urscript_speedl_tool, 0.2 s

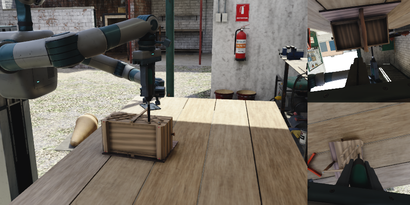R -27 288 1200, 0 100 0, -55 0 -83, 32. L -46 392 1477, -24 7 -97, 97 0 -24, 2. Base. Camera 1329, 0 26 96, 100 2 0

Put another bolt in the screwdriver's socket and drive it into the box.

speedl(in_tool([-0.058, -0.077, -0.115, 0.00, 0.00, 0.00]), a=5) # right
rq_move(210) # right
speedl(in_tool([0.000, 0.002, -0.001, 0.00, 0.00, 0.00]), a=5) # left
rq_move(255) # left
set_base([0.000, 0.000, 0.00])
